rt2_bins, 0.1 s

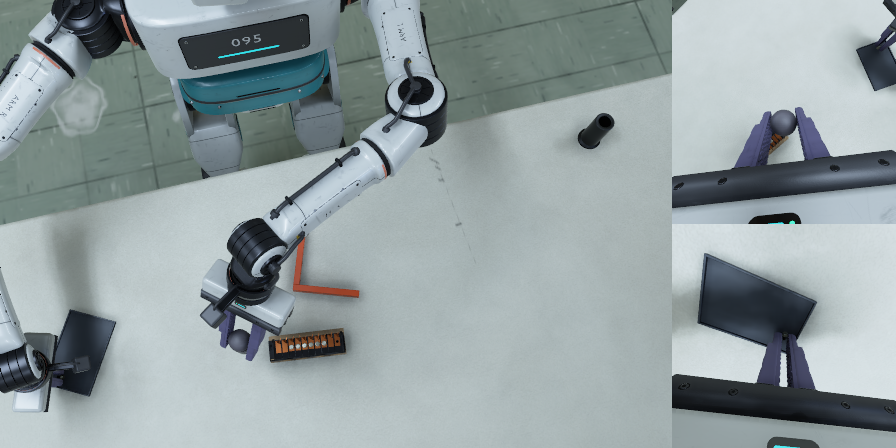R 546 -491 20, -4 -17 -99, 97 -23 0, 9. L 592 -114 231, 34 -28 -90, -63 -78 0, 35. Base. Camera 727 7 1278, -27 7 -96, 22 97 1

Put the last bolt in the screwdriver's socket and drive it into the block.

0 128 128 128 128 128 128 239 128 128 128 128 128 128 203 128 128 128
